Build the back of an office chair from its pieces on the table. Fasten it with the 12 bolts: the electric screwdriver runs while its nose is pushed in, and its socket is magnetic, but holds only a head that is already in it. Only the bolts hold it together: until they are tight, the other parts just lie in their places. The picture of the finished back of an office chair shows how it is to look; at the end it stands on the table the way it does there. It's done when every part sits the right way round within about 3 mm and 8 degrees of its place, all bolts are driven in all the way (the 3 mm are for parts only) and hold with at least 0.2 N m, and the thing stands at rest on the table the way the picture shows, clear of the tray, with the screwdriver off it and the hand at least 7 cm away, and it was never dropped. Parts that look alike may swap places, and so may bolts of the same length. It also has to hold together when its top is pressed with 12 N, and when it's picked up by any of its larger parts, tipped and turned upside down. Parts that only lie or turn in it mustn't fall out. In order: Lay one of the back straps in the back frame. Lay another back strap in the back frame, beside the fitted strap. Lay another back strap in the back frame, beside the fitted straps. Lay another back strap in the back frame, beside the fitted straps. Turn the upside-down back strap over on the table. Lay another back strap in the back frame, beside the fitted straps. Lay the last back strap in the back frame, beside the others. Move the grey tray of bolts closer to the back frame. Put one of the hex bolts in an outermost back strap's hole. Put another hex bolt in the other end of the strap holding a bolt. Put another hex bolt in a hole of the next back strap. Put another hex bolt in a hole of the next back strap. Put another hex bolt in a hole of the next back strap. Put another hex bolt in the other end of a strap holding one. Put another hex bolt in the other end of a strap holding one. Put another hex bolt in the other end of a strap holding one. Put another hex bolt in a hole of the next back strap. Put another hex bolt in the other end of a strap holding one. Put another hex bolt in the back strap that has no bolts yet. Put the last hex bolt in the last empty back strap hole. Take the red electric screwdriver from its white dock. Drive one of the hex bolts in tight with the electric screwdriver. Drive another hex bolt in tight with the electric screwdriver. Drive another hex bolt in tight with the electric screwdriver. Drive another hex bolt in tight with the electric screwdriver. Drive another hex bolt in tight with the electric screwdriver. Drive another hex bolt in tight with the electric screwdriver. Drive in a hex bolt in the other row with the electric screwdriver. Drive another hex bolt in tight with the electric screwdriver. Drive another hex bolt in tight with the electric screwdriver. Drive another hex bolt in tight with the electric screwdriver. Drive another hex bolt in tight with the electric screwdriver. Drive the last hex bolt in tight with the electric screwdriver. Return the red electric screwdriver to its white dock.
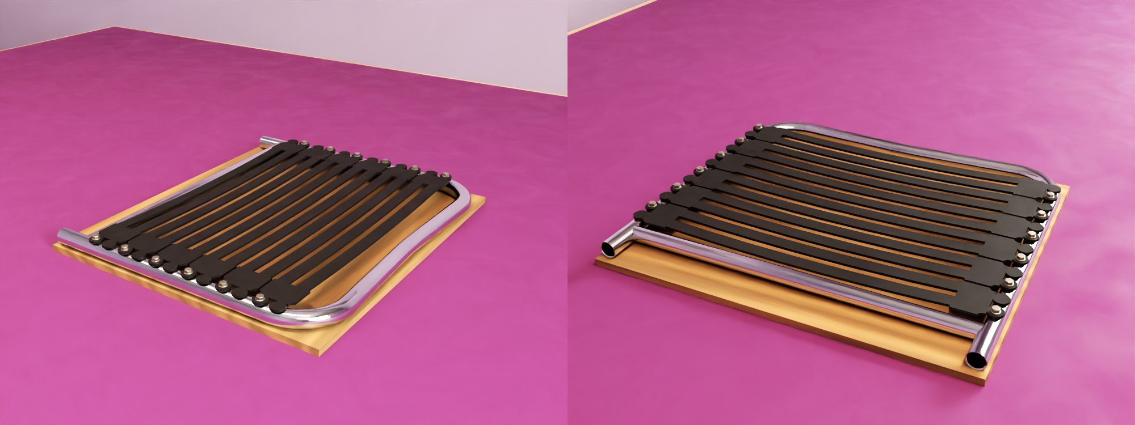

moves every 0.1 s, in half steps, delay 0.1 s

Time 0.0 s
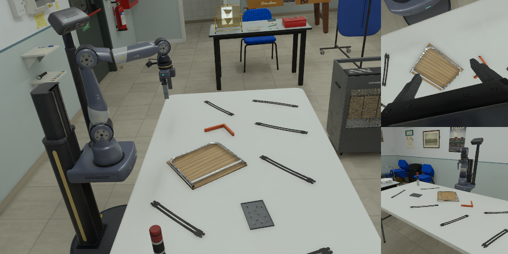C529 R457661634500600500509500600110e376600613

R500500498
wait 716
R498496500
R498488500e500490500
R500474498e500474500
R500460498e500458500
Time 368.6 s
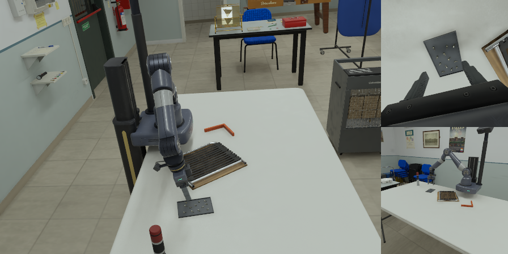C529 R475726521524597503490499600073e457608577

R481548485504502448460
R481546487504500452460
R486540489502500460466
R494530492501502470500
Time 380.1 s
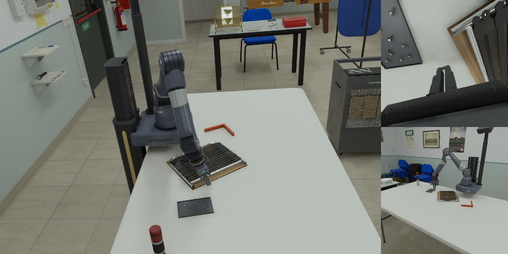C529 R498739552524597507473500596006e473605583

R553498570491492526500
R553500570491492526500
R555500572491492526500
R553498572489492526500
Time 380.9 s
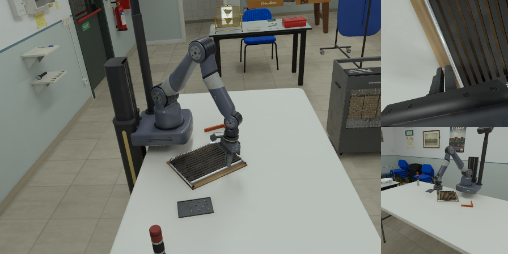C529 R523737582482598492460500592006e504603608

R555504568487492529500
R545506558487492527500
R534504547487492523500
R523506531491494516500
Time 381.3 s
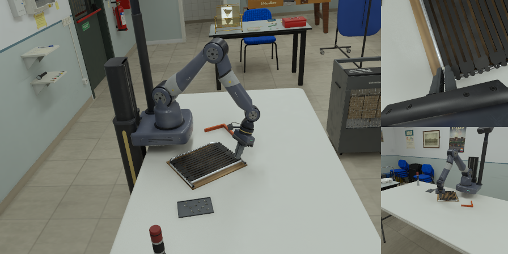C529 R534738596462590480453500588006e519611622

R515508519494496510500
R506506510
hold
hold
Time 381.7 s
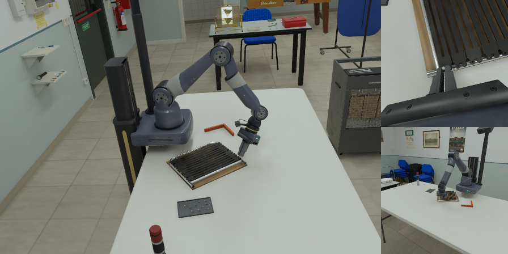C529 R538739601455585474450500587006e525616628

R498498500500500500500
hold
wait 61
R500502498
R502504498
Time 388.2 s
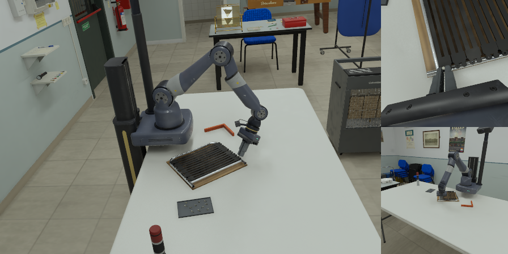C529 R538739601455585474450500587006e524616628

R502504500
R502504500
R500504500
R498504500
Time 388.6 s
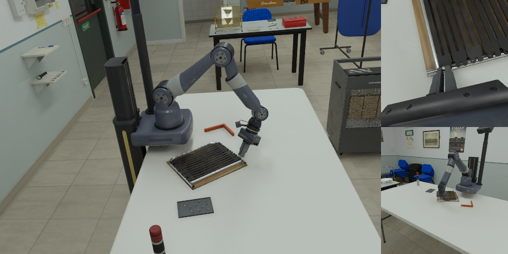C529 R539740601455585474450500587006e525617628

hold
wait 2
R500500502
hold
R498502500
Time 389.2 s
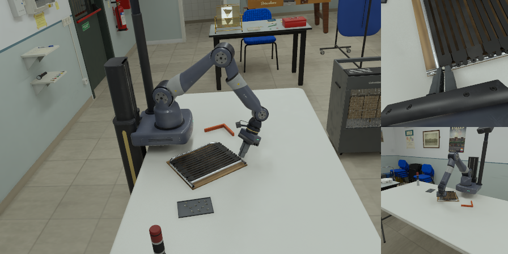C529 R539741601455585474450500587006e525617628

hold
hold
hold
R498504498
R498504500
R498500500
R498502498
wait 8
R496502496
R496500494
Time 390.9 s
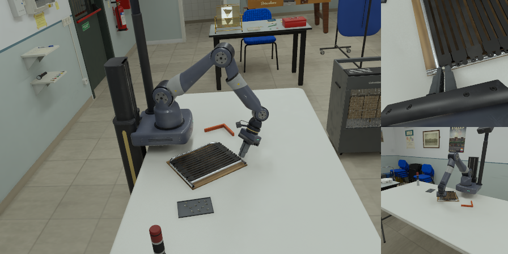C529 R539741601455585474451500587006e526617628

hold
R498500496
R500500500
hold
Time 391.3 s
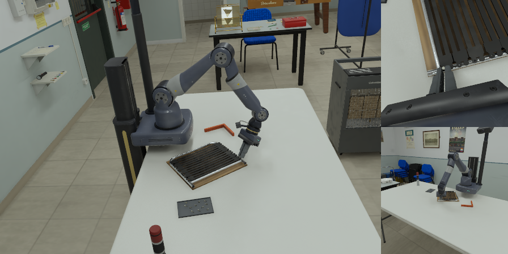C529 R539741601455585474451500587006e525617627

R498500502
R496500502
hold
R496498498
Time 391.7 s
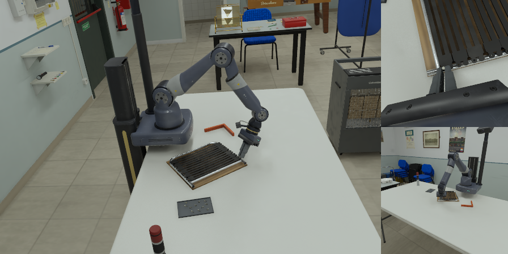C529 R539741601455585474450500587006e525617627

R498500496
hold
R500502498
R500502500
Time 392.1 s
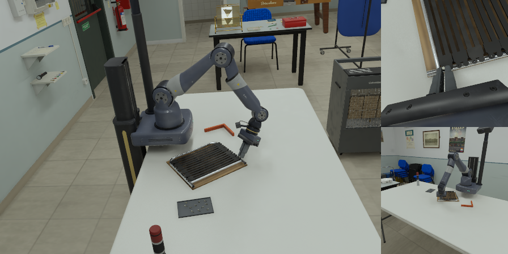C529 R539741601455585474451500587006e525617627

R502502500
hold
hold
R498500500
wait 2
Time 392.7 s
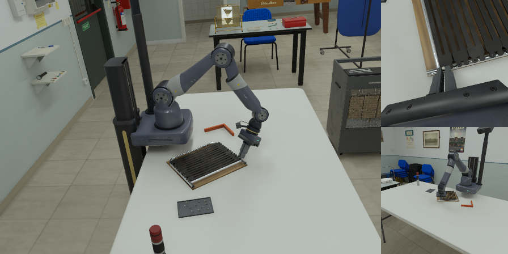C529 R539741601455585474450500587006e526618627

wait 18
R498500500
hold
R498500502
hold
R498500500500500500514
R498498500500500500504
R498498500
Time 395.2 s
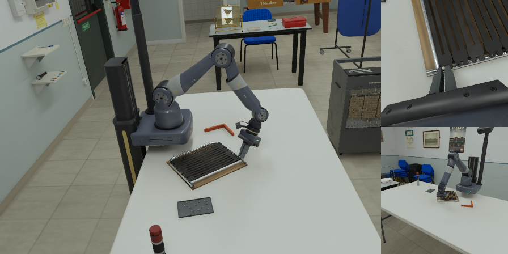C529 R539742601455585474450500587006e526618627

R498498500
R498496500
R498490500
R498486502
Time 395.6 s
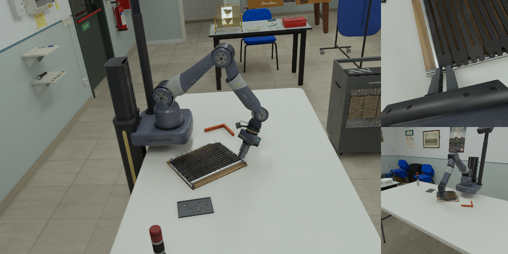C529 R539741601455585474450501587010e526617627

R498488502
R496490502
R496492502
hold
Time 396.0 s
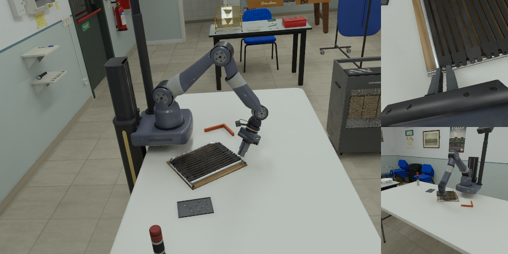C529 R539739602455585474450500587010e525616628

hold
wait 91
R498498498500500500504
R492490490502504496500
R481482479506508492500
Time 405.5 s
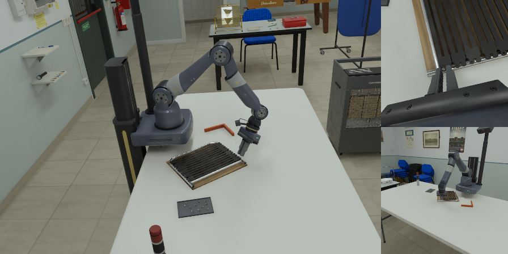C529 R538738602455585474450500587011e524615628

R466480461509514484497
R456484446513520475500
R445490436513524469500
R439494431511526468500
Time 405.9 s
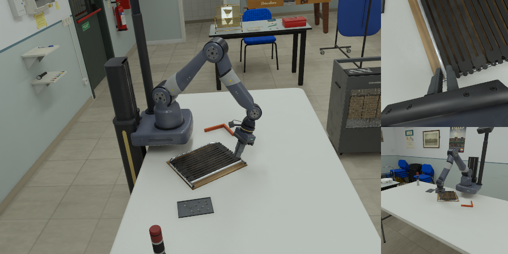C529 R532735594463591484460500591011e516608620

R441498428511526468500
R449502426509524468500
R449502422507524468500
R449502422505524468500
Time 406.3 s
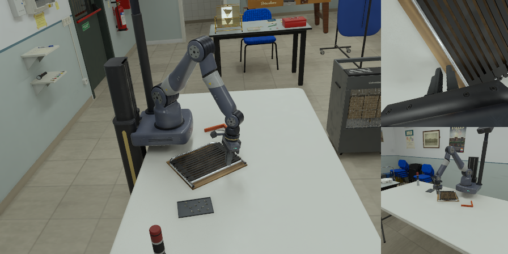C529 R520735578485599497478500598011e500602605

R447504424503524470500
R443506424501524470500
R443506424501524468500
R445504424499524468500
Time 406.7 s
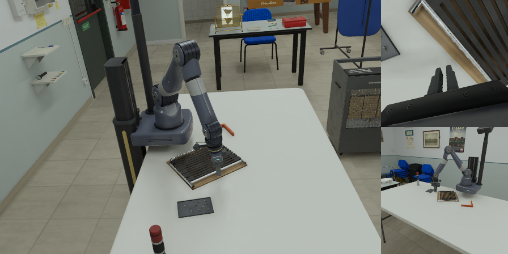C529 R508736561509600501497500600011e484601592

R447504422497524468500
R449504422495524468500
R448502418495524468500
R449498420493524468500
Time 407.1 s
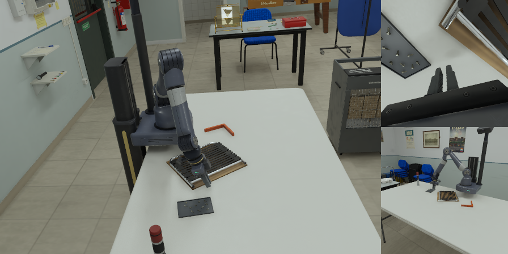C529 R496737544533594495516500599011e468605582

R446502416491526466500
R446506416488528464500
R453512426487526469500
R463514442487522473500
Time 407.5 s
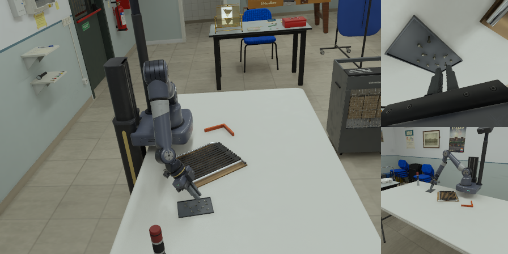C529 R484738525554582481534499594011e452613573

R476512461489516480500
R485508477493512488500
R494504490496506494500
hold
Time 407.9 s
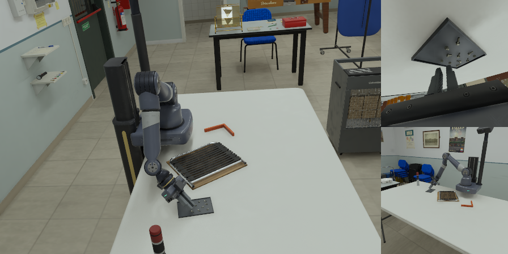C529 R478741516562571468546500589011e445621568

hold
hold
hold
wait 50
R502502502500496500500
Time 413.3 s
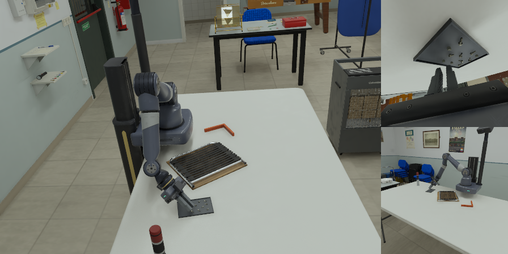C529 R478741515563571467547500588011e444622568

R504508504500492500500
R504510504
R502508502
R500506502
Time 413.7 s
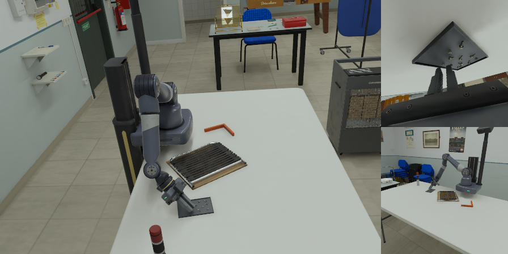C529 R478743515564571469544500590011e444623567

R500506500
R500506500
R502506502
hold
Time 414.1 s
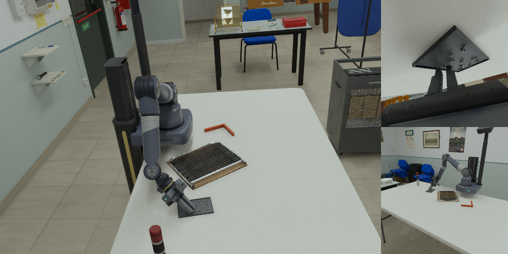C529 R478745515564571469544500590011e444625567

R500502502
hold
R500500502
R502500502
hold
R500500502
